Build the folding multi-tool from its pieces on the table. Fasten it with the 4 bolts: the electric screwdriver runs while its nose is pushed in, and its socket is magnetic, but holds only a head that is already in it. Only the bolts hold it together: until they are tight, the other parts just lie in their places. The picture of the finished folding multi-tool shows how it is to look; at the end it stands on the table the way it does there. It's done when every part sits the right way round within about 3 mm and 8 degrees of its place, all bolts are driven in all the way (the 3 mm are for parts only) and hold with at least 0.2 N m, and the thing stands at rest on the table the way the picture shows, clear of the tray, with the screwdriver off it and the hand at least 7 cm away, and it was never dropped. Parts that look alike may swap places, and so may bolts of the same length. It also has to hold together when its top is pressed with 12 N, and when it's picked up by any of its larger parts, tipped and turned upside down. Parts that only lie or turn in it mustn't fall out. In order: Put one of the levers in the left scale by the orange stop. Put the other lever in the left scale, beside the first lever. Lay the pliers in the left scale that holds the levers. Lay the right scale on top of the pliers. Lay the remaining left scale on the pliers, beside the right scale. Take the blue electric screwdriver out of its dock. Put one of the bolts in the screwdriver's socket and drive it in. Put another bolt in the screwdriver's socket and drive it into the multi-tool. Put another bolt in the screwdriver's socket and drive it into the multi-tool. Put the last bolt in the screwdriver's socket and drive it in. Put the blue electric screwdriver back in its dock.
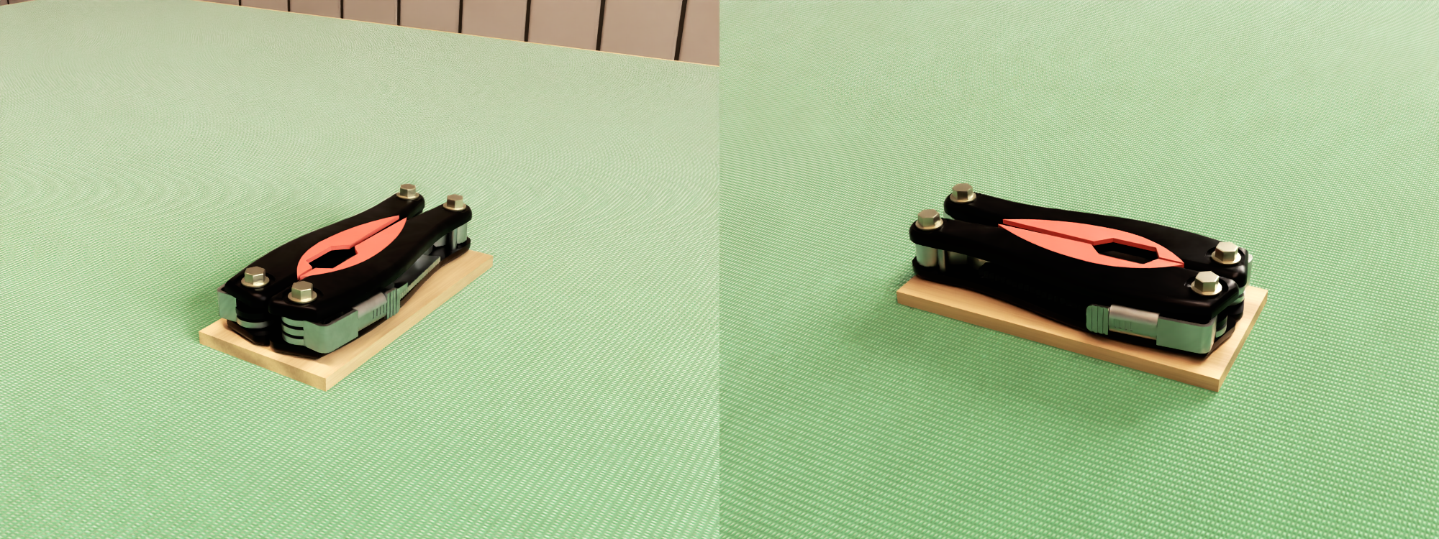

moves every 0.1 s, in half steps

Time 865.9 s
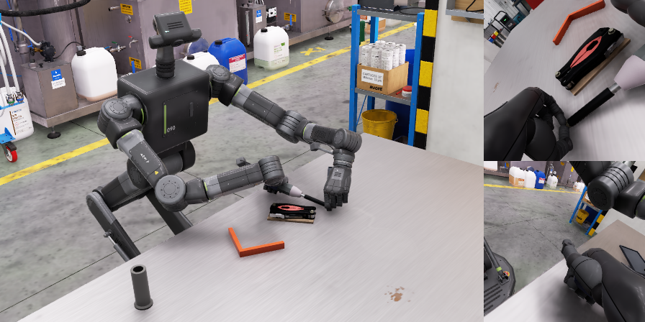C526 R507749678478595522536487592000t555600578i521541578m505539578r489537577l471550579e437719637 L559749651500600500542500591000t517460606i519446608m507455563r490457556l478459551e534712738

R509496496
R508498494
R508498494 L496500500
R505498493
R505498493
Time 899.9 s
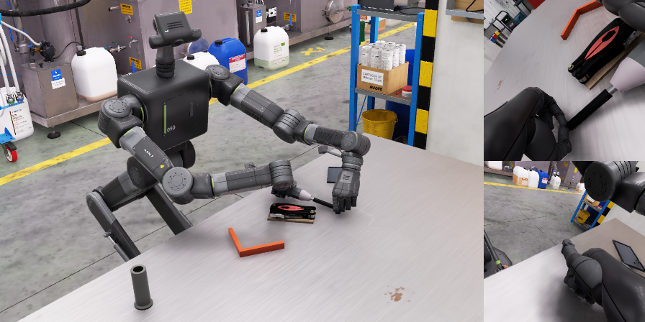C526 R513749671478596520533488594000t555600578i521541578m505539578r489538577l471551580e442714639 L564749646500600500541500591000t515462606i519449607m507455563r490457556l478458551e531707728

R504496498 Li501504497
R504496498 L494502501
L494504501
hold
R502496495 L492502502
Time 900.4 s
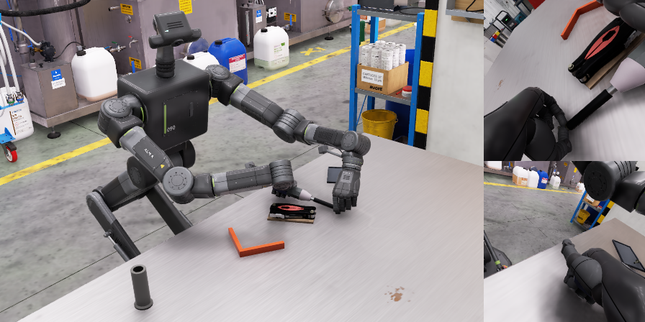C526 R514749671478596520533488594000t555600578i521541578m505539578r489538577l471551580e443714639 L564749646500600500541500591000t515461606i519448607m507455563r490457556l478458551e531707728

R501496493
L492504502
hold
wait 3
R501494497
hold
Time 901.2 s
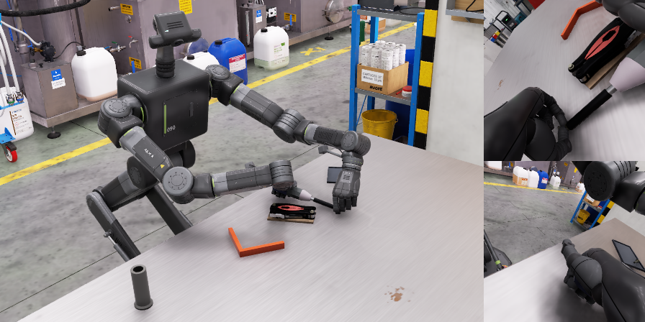C526 R513749671478596520533488594000t555600578i521541578m505539578r489538577l471551580e443714639 L564749646500600500541500591000t515461606i519448607m507455563r490457556l478458551e531707728

L492502502
hold
L492504502
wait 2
R501496497
R497494499
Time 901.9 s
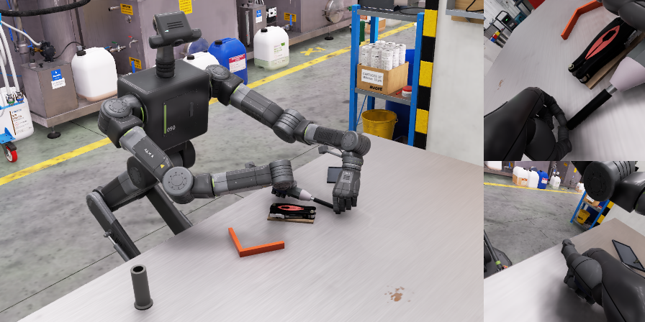C526 R513749671478595520533488594000t555600578i521541578m505539578r489538577l471551580e443714639 L564749646500600500541500591000t515461606i519448607m507455563r490457556l478458551e531707728

R496494500
R494494501 Lt505495498i501504498
R496494500 Lt502498499i500502499
Lt499500500i499500500
Lt500501501i500499500
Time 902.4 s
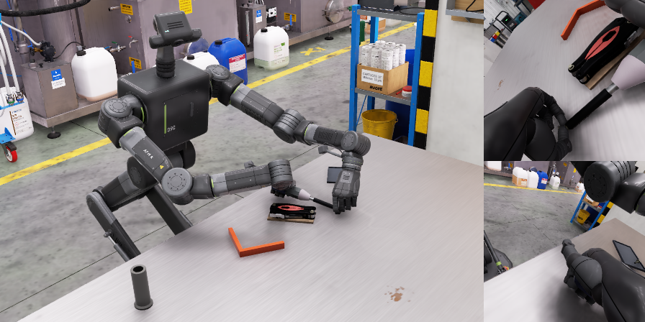C526 R513749671478595521534488593000t555600578i521541578m505539578r489538577l471551580e442714638 L564749646500600500542500591000t515461605i519448607m507455563r490457556l478458551e531707728

Lt500502501i500498500
Lt501503501i500498500
Lt501506502i500496500
Lt502509502i498490501m500501505r500502503l501502502
Lt503509502i498489501m500502507r500503504l501502503
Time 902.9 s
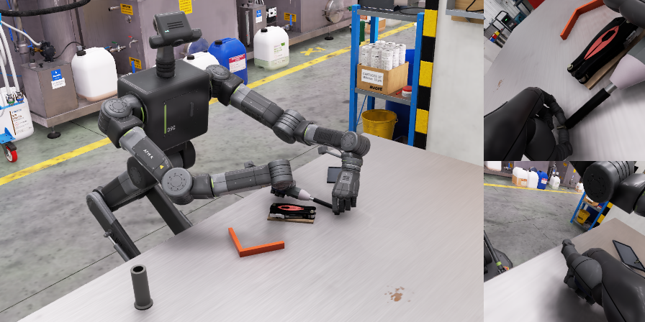C526 R513749671478595521534488593000t555600578i521541578m505539578r489538577l471551580e442714638 L564749646500600500542500591002t515466606i519443607m507455564r490457557l478459551e531707728

Lt504508502i498490501m500502507r500502507l501502506
Lt503505501m499500506
L496500502t502499500i500500501m499500505r500500506l500501505
L496496502t500498499i500503499r500500503l500500503
Lt500495498i501505498m500500499r500500499l500499500
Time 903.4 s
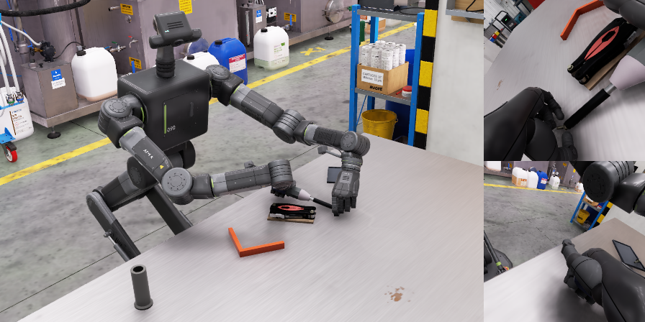C526 R513748671477595521534488593000t555600578i521541578m505539578r489538577l471551580e442714638 L564749646500600500542500591010t518471606i518435608m506457573r490460565l479461559e531707728

L496496502t500494498i501507498m500500497r500500497l501500497
Lt500495498l501500497
Lt500496499m500500497r500500497l501500498
Lt500497499i500503499m500500497r500500497l500500498
Lt499504502i499496502m500500502r500499503l499500503
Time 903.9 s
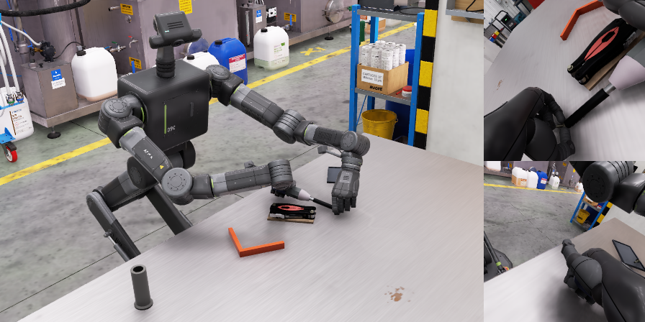C526 R513748671477595521534488593000t555600578i521541578m505539578r489538577l471551580e442714638 L564749646500600500542500591000t518464604i519442606m506457569r490460561l479461556e531707728

Lt499505503m500500502
Lt499506503m500500503
Lt500501501m500500502r500500502
Lm500500502r500501501l501500501
Lm500500502
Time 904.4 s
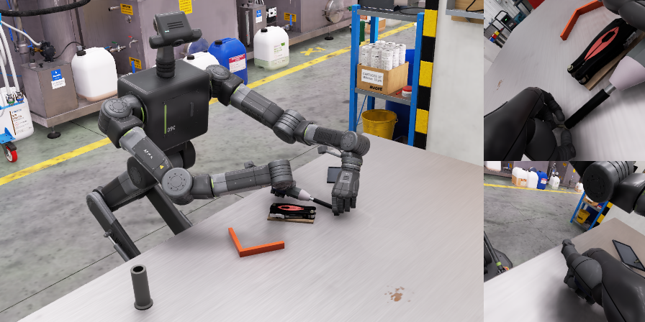C526 R513749671477595521534488593000t555600578i521541578m505539578r489538577l471551580e442714638 L564749646500600500542500591006t517469607i518437608m506457573r490460566l479461560e531707728

Lm500499502
hold
hold
Li500501500
hold
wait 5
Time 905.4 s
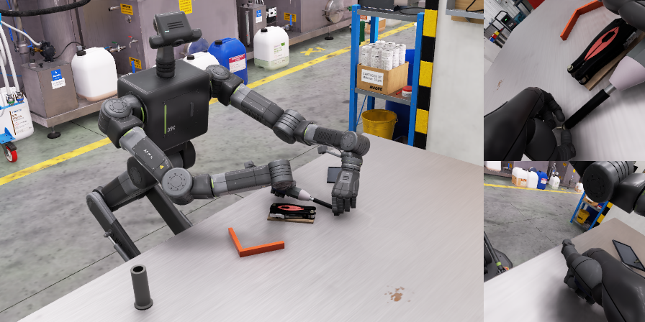C526 R513749671477595521534488593000t555600578i521541578m505539578r489538577l471551580e442714638 L564749646500600500542500591006t517468607i518438608m506456574r490460566l479461560e531707728

hold
hold
hold
hold
hold
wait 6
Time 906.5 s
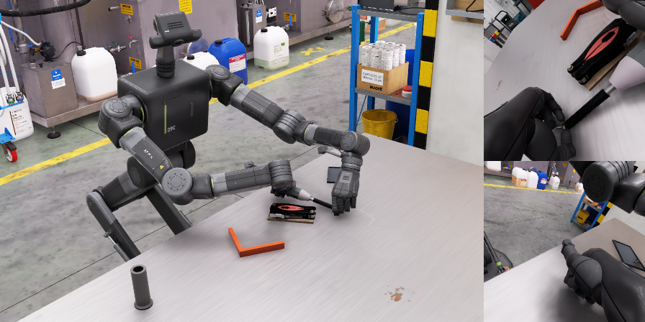C526 R513749671477595521534488593000t555600578i521541578m505539578r489538577l471551580e442714638 L564749646500600500542500591006t517468607i518438608m506456574r490460566l479461560e531707728

R491490504
R482484509
R475480512e481504485 L496496502
R471480514
R477486511
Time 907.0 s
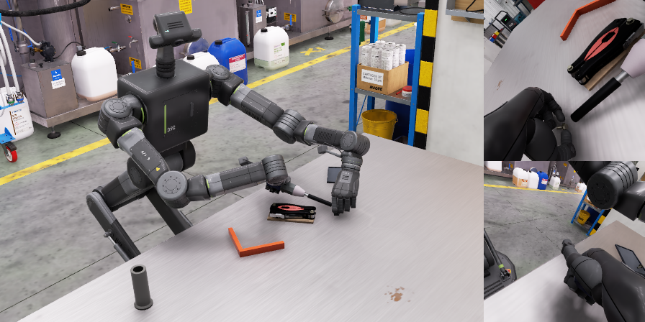C526 R508746673478595521534488593000t555600578i521541578m505539578r489538577l471551580e438715636 L564749646500600500542500591006t517468607i518438608m506456574r490460566l479461560e531707728

hold
hold
R500494500
hold
R498494501
hold
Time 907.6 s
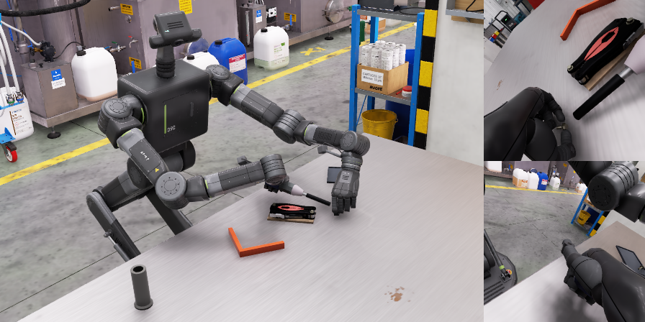C526 R507745674477595521534488593000t555600578i521541578m505539578r489538577l471551580e437716635 L564749646500600500542500591006t517468607i518438608m506456574r490460566l479461560e531707728

hold
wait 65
L496490502
L496482502
L500478500
L501478497500498500500
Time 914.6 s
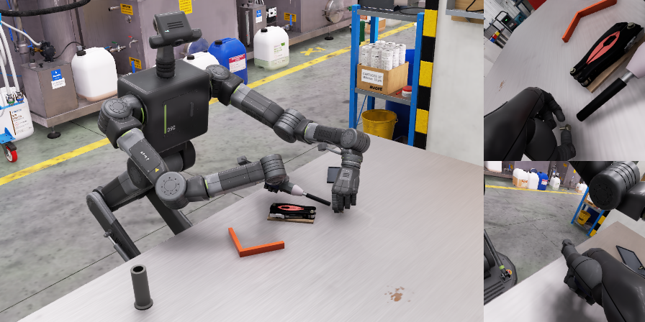C526 R507745674477595521534488593000t555600578i521541578m505539578r489538577l471551580e437716635 L564746646500600500541500591006t517468607i518438608m506456574r490460566l479461560e531707728

L500484496500496500500
L500490496
L500498496499498498500
L501502497499498498500
L497504499
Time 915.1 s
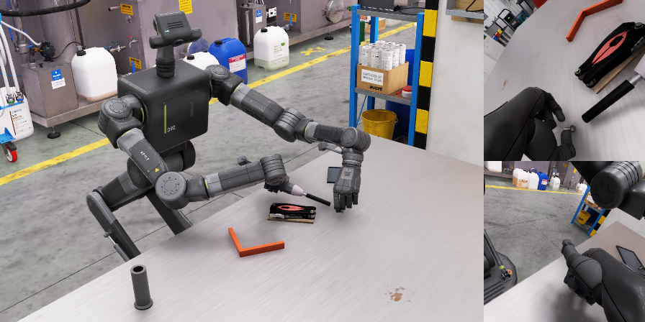C526 R507745674477595521534488593000t555600578i521541578m505539578r489538577l471551580e437716635 L565746644500600500539500592006t517468607i518438608m506456574r490460566l479461560e531706727

hold
hold
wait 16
L498500501
L498504501
L500508500500502500500
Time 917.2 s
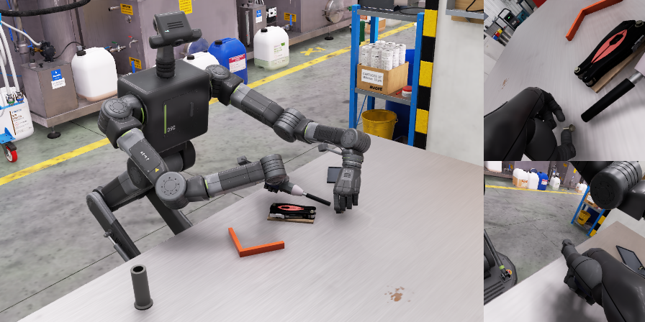C526 R507745674477595521534488593000t555600578i521541578m505539578r489538577l471551580e437716635 L565746644500600500539500592006t517468607i518438608m506456574r490460566l479461560e531706727

L500510500
L498508501500504500500
L498506501
hold
hold
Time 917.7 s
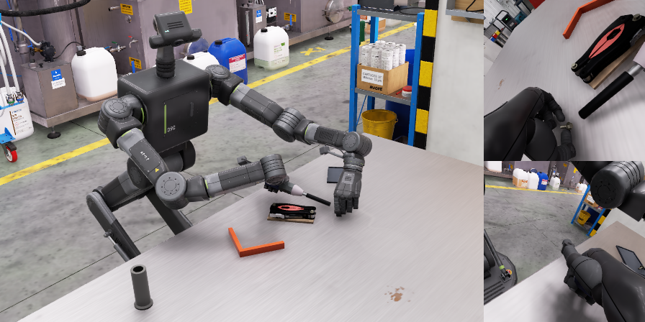C526 R507745674477595521534488593000t555600578i521541578m505539578r489538577l471551580e437716635 L565749644500600500541500591006t517468607i518438608m506456574r490460566l479461560e531705725

hold
L496498502
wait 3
L496500502
hold
L496502502t500497500i500503500
Lt500495500i500505500
hold
